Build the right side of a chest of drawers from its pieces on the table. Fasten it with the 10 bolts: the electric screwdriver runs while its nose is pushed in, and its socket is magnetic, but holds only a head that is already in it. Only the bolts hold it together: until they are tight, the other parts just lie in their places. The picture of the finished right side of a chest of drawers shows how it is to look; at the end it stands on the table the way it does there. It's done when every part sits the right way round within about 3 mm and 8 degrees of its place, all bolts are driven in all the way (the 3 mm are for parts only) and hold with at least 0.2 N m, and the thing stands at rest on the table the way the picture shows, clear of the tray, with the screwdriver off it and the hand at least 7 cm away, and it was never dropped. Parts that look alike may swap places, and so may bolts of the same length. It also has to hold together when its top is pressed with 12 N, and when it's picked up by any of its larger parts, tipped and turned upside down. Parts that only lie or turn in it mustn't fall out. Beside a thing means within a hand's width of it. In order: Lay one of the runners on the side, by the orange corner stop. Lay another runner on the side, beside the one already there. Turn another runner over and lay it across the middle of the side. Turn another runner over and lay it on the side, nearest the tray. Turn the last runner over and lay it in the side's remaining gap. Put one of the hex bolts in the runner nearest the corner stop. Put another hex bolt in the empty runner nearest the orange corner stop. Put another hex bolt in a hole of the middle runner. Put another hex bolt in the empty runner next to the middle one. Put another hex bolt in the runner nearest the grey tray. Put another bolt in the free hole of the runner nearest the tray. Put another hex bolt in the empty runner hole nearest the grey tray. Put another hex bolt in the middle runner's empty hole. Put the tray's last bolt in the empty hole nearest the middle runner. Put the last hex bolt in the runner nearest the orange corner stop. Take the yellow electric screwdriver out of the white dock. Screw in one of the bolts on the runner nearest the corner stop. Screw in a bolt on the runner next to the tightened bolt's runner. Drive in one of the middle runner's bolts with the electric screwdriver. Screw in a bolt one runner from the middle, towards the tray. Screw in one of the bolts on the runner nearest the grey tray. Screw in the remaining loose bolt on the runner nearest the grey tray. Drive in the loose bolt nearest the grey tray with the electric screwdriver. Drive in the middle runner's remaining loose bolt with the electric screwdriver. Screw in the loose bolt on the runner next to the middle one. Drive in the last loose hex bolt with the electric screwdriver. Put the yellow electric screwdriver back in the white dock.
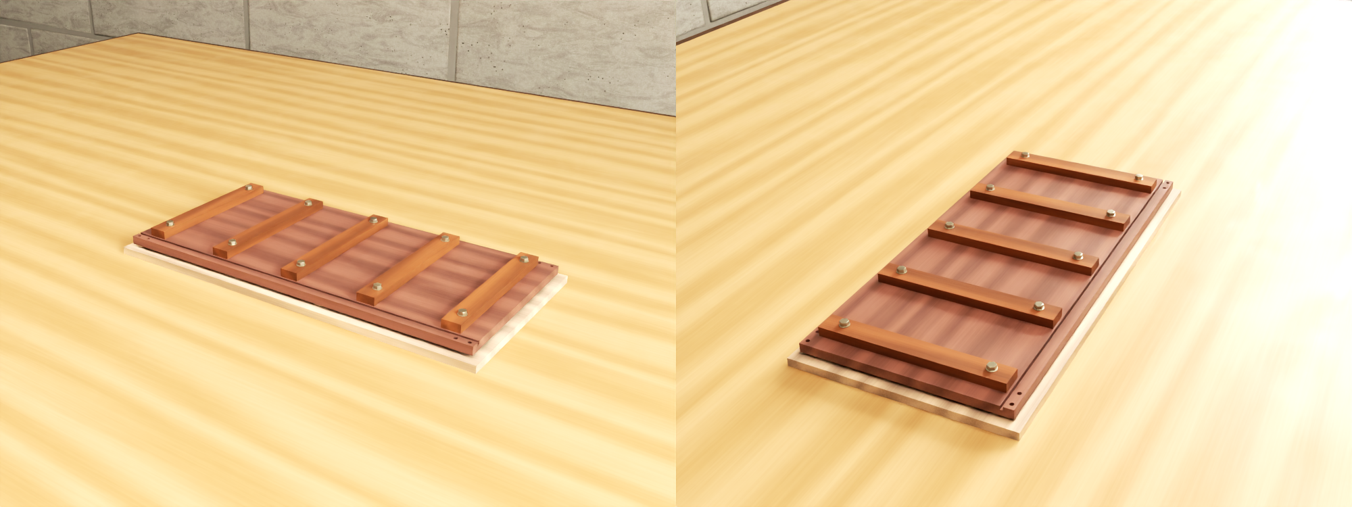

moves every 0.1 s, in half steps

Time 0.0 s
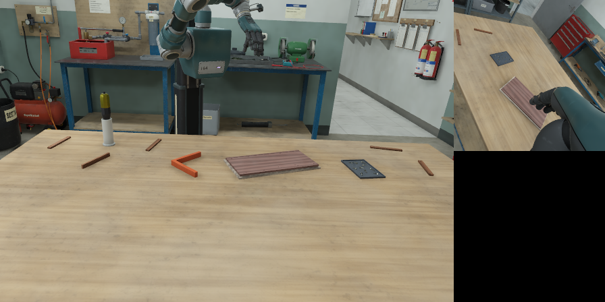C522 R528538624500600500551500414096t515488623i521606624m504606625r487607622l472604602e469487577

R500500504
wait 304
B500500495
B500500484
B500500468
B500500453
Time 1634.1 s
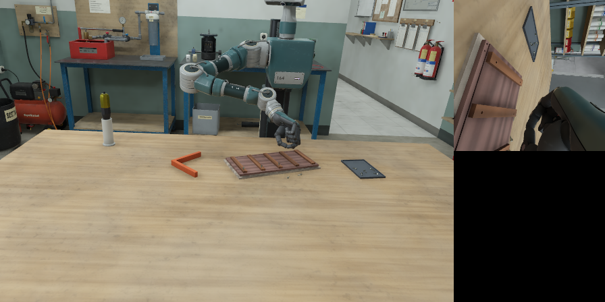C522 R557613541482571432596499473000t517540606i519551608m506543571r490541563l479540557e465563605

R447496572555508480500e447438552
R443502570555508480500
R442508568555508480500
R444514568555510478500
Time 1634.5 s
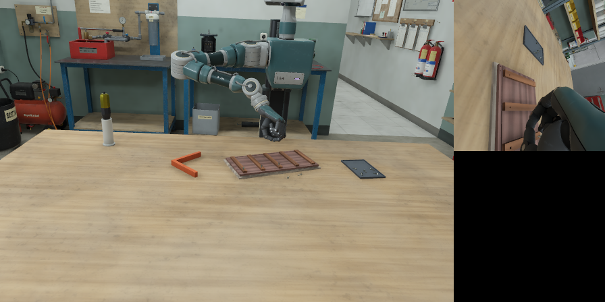C522 R545613556490592463595497468000t517540606i519551608m506543571r490541563l479540557e455552616

R445522570555510476500
R444530568553510476500
R448542562549510477500
R457552551541508479500
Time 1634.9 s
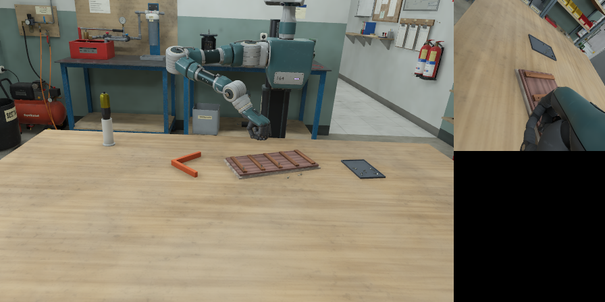C522 R535619571505600498591495460000t517540606i519551608m506543571r490541563l479540557e448550629

R472552536529504486500
R485540519516502493500
R497522508
hold
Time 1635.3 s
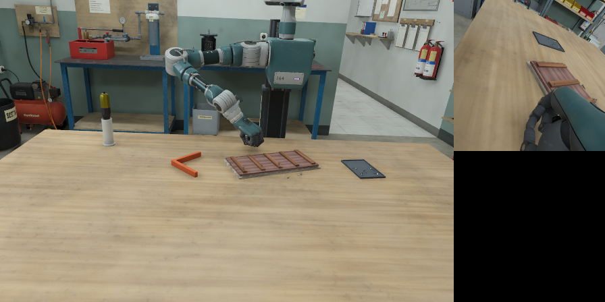C522 R531628576512599511590494457000t517540606i519551608m506543571r490541563l479540557e448553632

R502500504500500500500
R502498502
hold
hold
R502500502
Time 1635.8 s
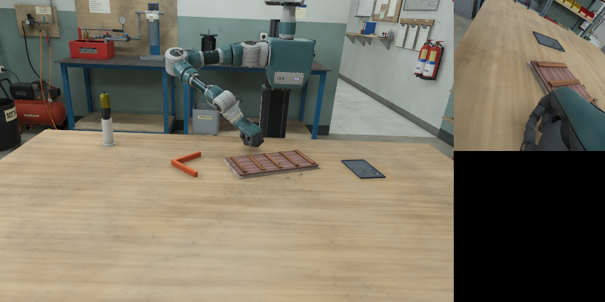C522 R531628576512599512590494457000t517540606i519551608m506543571r490541563l479540557e448553632

R502504502
R504508502
R504508502
R504508502
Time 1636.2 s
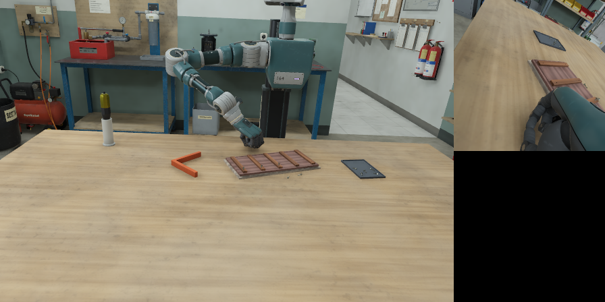C522 R531629576512599512590494457000t517540606i519551608m506543571r490541563l479540557e448553631

R502510502
R502510502
R500508502
R502498502l500500501
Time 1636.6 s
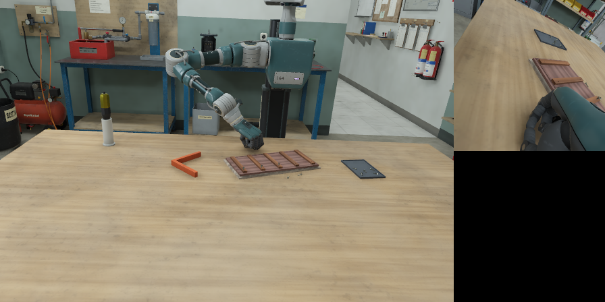C522 R531631576512599511590494457000t518540605i519552608m506543571r490541563l479540557e448554631

Rt500499501i500502500m500500501r500499501
Rt500497501i499504500m500500502r500499502l500499502
Rt500496501i499506501m500500503r500499502
Rr500500502
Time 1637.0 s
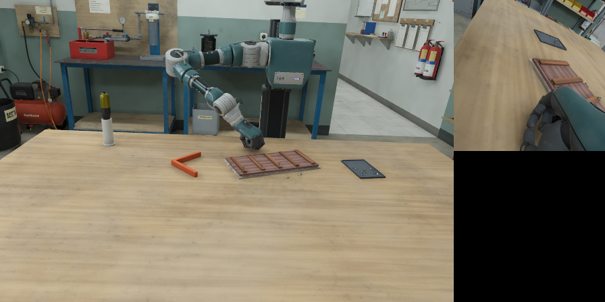C522 R531630576512599512590494457000t517538606i519556608m506543574r490540565l479539559e448554631

Rt500496500i500503500l500500501
Rt500497501
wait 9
Rt500499501
hold
hold
hold
hold
hold
hold
hold
Rt500500501
hold
hold
hold
R502500500
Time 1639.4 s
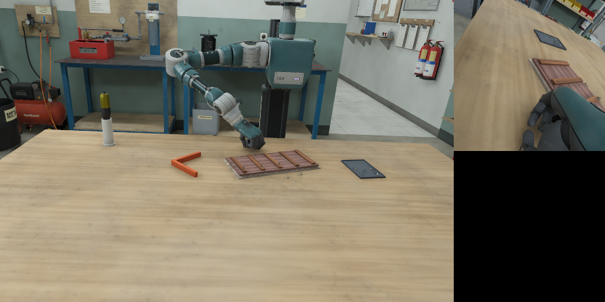C522 R531630576512599512590494457000t518536607i519558608m506543574r490540566l479539560e448554631

R500490498
R497480492
R497478488
R497482486t500500499
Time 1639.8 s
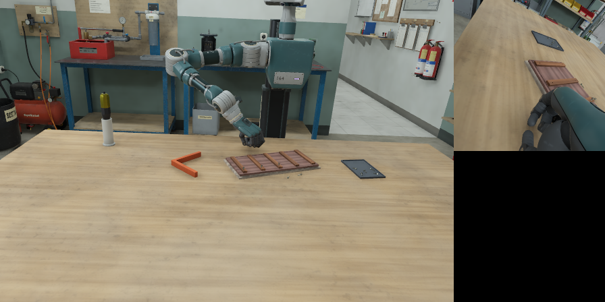C522 R530627574512599512590494457000t518536607i519558608m506543574r490540566l479539560e448553631

hold
R500494498
hold
hold
hold
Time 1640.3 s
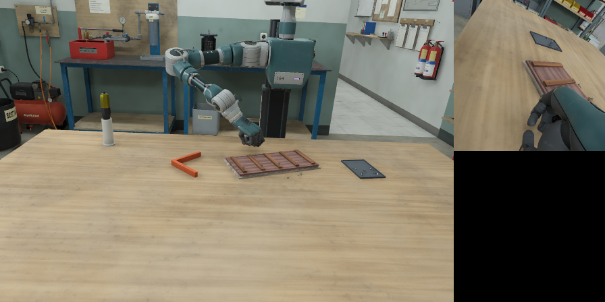C522 R530626573512599512590494457000t518536606i519558608m506543574r490540566l479539560e448553631

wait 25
R502500500
R500500496
R499500492
R500500494
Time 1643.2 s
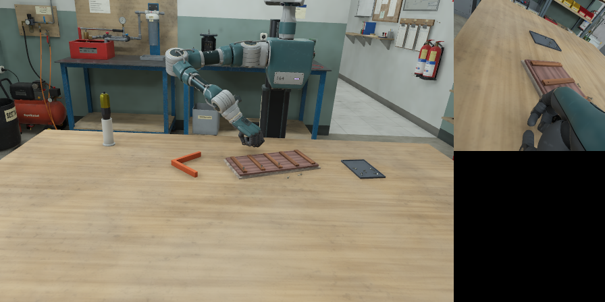C522 R529626572512599512590494457000t518536606i519558608m506543574r490540566l479539560e448553630

hold
hold
hold
hold
hold
hold
hold
hold
hold
hold
hold
hold
hold
hold
hold
R502498502
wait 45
R504488498
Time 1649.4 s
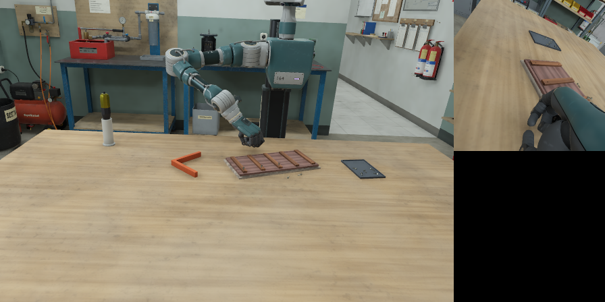C522 R529626572512599512590494457000t518536606i519558608m506543574r490540566l479539560e448553630

R505470490
R516454469
R526450444
R539458421500502500500
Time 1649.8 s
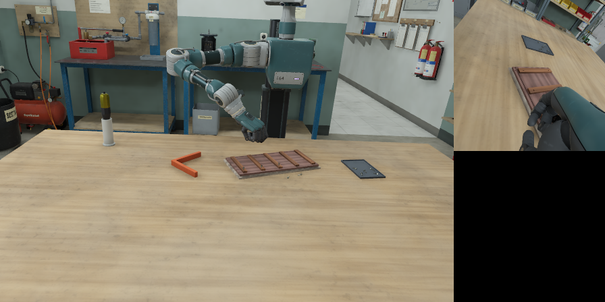C522 R532619566512599511590494457000t518536606i519558608m506543574r490540566l479539560e450552626

R544470409e539498419
R544480403
R541486401
R541494401498502500500
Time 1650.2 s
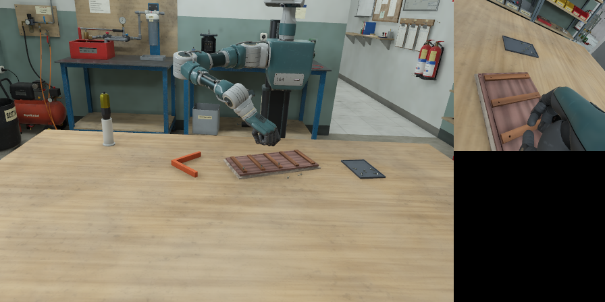C522 R541614544512599512590494456000t518536606i519558608m506543574r490540566l479539560e459552609

R543502401e565510423
R543508401498502500500
R543516399498502500500
R540528403
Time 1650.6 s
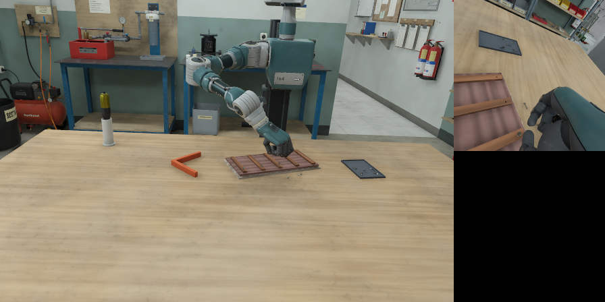C522 R549616526513599512589494455000t518536606i519558608m506543574r490540566l479539560e474555594

R536536409498504500500
R529540430e579528455
R521542456
R511532479
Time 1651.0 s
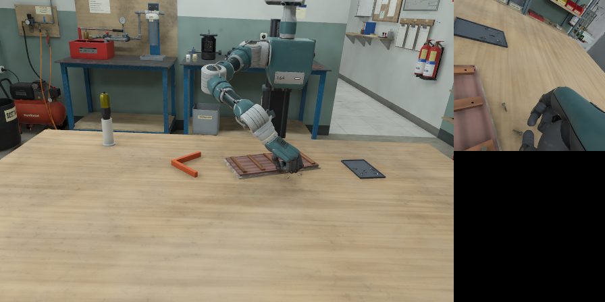C522 R555625510513598512589494454000t518536606i519558608m506543574r490540566l479539560e489561585

R504518496
R500502500
hold
hold
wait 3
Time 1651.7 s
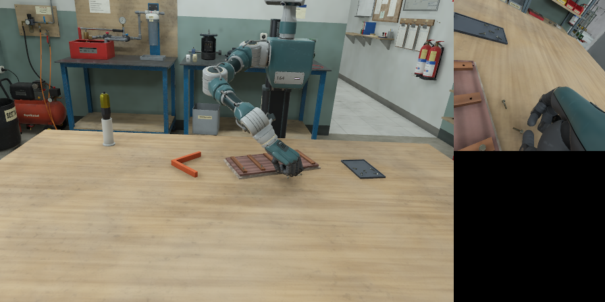C522 R555626510513599511588494454000t518536606i519558608m506543574r490540566l479539560e490562585

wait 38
R504502506
R507504508500500502500
R507508510
R507506510
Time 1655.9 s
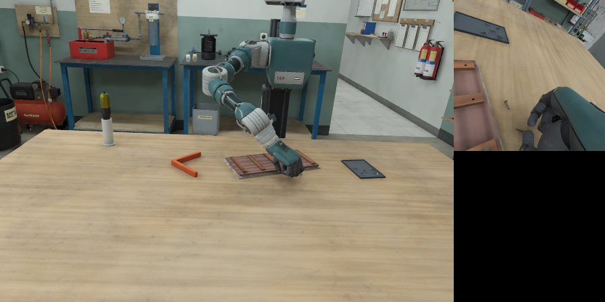C522 R556627511512599511589494454000t518536606i519558608m506543574r490540566l479539560e490563585

R507508510
R505506508500498500500
R504508506
R504508504
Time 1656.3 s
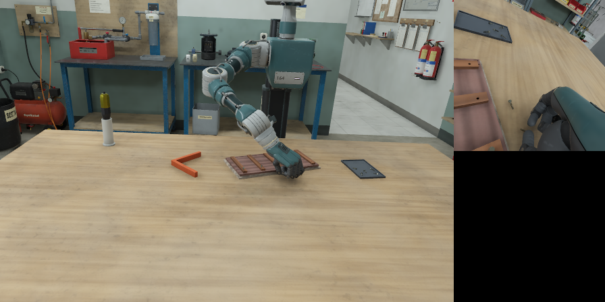C522 R557629512512599511589494455000t518536606i519558608m506543574r490540566l479539560e490564585

R502508502
R502508502
R502506502
R502506502
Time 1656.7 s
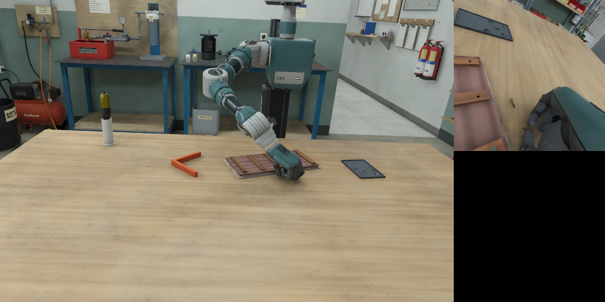C522 R557630512512599511589494455000t518536606i519558608m506543574r490540566l479539560e491565585

R502498502
hold
hold
hold
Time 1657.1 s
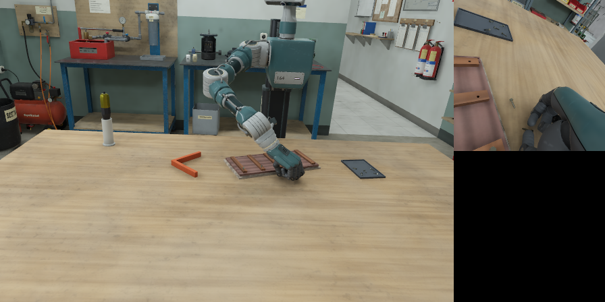C522 R557630512512599511589494455000t518536606i519558608m506543574r490540566l479539560e491565585

hold
hold
hold
R500500504
Rt500502500i500497500
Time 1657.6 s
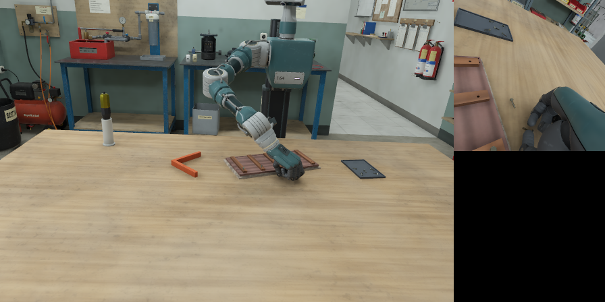C522 R557630512512599511589494455000t518536606i519558608m506543574r490540566l479539560e491565585

Rt500504500i500495500
hold
Ri501495500
Rt500503500
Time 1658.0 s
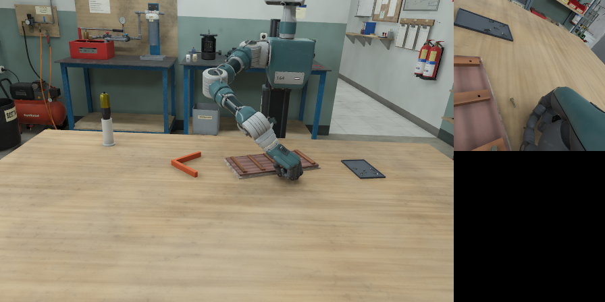C522 R557630512512599511589494455000t518539606i519553608m506543574r490540566l479539560e491565585

Rt500499499i500499499
Rt500500499i500499499m500500498r500500498l500501498
Rm500500497r500500497l500500497
Rt500502499i500497499m500500497
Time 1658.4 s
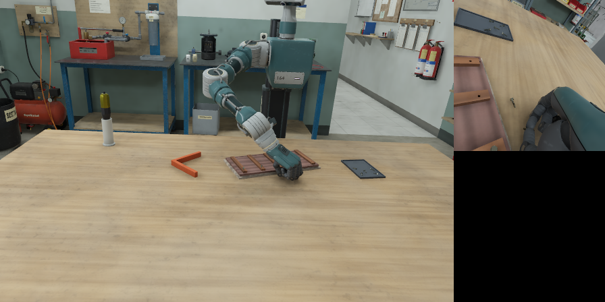C522 R557630512512599511589494455000t518539606i519552607m506543572r490540564l479539558e491565585

Ri500498499m500500497r500500497l500500498
Rm500500497l500501498
Rr500501498
Rm500500498
Rr500501499
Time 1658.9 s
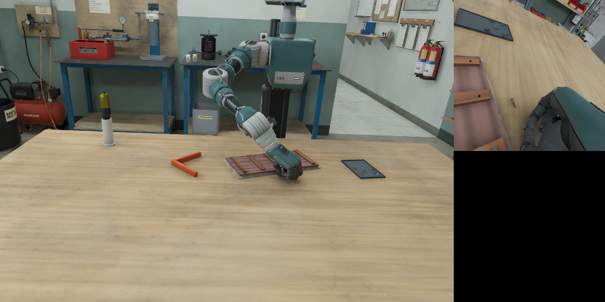C522 R557630512512599511589494455000t518539606i519552607m506544568r490541561l479540555e491565585

hold
hold
hold
hold
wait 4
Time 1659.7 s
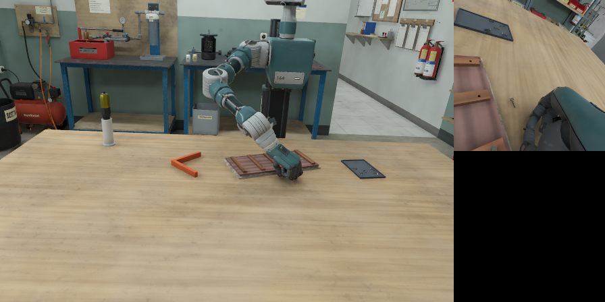C522 R557630512512599511589494455000t518539606i519552607m506544568r490541561l479540555e491565585

hold
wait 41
R500498502t500502500
R500496502i500499500m500500501
R500484504498500502500r500500501
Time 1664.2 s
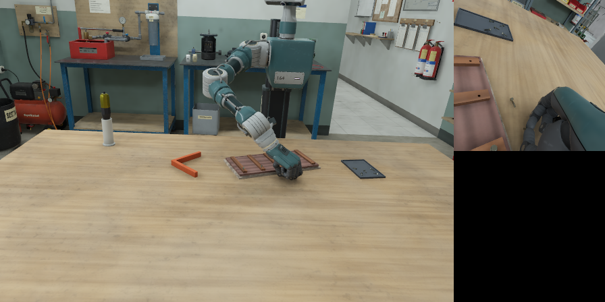C522 R556630512512599511589494455000t518539606i519552608m506544569r490541561l479540555e490565585

R504468506494500504500l500500501
R509450511483496509500t500501499m500500501
R514440523469492518500m500500502r500499501
R516438533457492523500l500499501
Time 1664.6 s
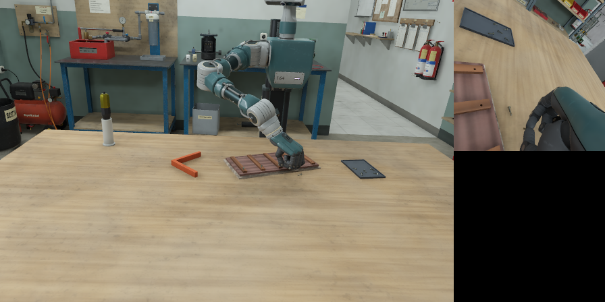C522 R558620514503600496591496458000t518539606i519552608m506543570r490541562l479540556e485558586

R521448537452490525500e463430515
R521464537450490525500r500500501
R521474537449488523500
R519484537449488521500
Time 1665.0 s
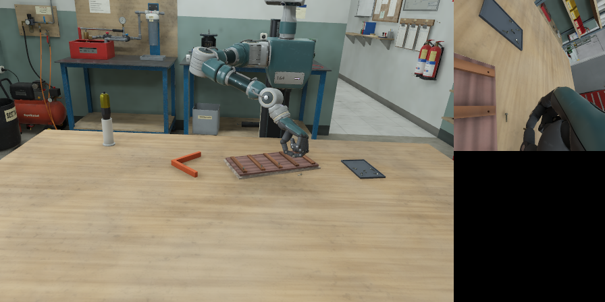C522 R561613520489592462594498466000t518539606i519552608m507543571r490540563l479539557e479546589

R517490537447490522500m500500501
R517496537445492522500
R516502535445492520500l500500501
R516512531445490518500
